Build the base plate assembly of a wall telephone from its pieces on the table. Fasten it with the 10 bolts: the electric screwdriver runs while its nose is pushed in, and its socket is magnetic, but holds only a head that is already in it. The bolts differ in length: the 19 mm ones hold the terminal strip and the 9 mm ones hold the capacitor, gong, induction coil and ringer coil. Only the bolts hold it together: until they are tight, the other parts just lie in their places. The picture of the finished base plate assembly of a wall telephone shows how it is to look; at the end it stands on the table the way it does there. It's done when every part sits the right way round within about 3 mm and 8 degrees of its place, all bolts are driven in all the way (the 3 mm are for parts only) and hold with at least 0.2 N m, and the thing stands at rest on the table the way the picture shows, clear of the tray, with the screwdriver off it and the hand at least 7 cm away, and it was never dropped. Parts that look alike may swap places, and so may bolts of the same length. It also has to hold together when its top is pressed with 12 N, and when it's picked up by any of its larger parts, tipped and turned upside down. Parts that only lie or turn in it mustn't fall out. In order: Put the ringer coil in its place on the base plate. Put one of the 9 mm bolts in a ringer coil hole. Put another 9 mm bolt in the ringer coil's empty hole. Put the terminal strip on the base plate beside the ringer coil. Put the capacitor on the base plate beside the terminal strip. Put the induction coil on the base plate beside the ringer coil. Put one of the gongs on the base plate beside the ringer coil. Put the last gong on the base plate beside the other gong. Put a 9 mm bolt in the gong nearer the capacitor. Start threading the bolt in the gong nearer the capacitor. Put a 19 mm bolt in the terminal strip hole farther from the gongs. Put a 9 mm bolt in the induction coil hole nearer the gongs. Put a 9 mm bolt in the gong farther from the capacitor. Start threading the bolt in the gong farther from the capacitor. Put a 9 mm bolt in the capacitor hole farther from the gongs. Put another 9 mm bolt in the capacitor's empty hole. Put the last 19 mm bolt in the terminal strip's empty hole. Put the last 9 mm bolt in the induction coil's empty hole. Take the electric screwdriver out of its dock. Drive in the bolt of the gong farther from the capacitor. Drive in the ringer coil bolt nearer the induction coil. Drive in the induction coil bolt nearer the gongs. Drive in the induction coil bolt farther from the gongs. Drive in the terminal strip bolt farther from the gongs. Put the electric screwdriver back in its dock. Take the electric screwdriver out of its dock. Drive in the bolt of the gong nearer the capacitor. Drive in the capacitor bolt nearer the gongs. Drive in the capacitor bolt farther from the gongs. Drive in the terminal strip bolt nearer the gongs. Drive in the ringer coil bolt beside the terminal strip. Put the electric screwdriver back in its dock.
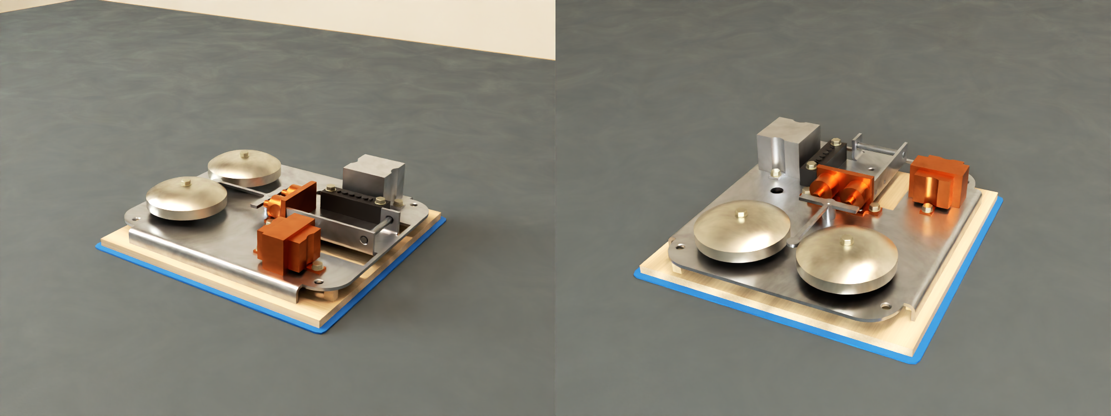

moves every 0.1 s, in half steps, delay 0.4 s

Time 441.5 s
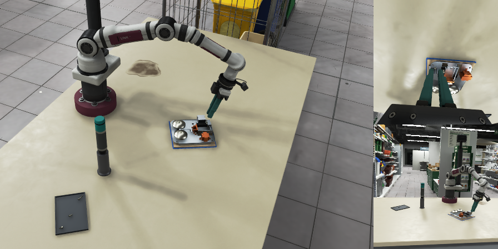C540 R540753569470595495514499401011

R448488412512490503500
R445496411510488502500
R441500412510488502500
R439500416511488500500
R436502419511488500500
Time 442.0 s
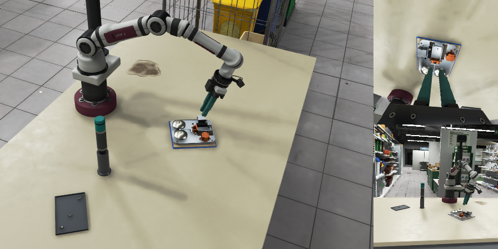C540 R531740551468595502520509402016

R435504422509488500500
R436506425508488499500
R432508425509488496500
R428506422508488494500
R430504422508488494500
